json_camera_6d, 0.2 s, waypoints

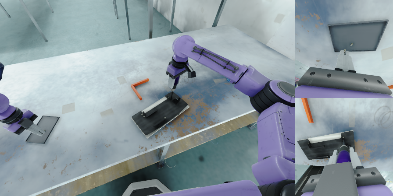R 138 -76 675, -1 60 80, 79 -49 38, 37. L -512 165 620, 24 67 70, 34 -74 58, 2. Base. Camera 633, 0 -62 -78
{"right": {"position": [0.138, -0.076, 0.675], "rotation": [-0.615, -0.632, 0.472, 0.789, -0.486, 0.376], "gripper": 0.037}, "left": {"position": [-0.512, 0.165, 0.620], "rotation": [-0.908, -0.102, 0.407, 0.344, -0.735, 0.584], "gripper": 0.002}, "base": [0.000, 0.000, 0.000]}

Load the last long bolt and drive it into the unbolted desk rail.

{"right": {"position": [0.139, -0.075, 0.675], "rotation": [-0.615, -0.636, 0.466, 0.789, -0.486, 0.377], "gripper": 0.001}, "left": {"position": [-0.510, 0.158, 0.613], "rotation": [-0.909, -0.102, 0.404, 0.343, -0.734, 0.586], "gripper": 0.005}, "base": [0.000, 0.000, 0.000]}
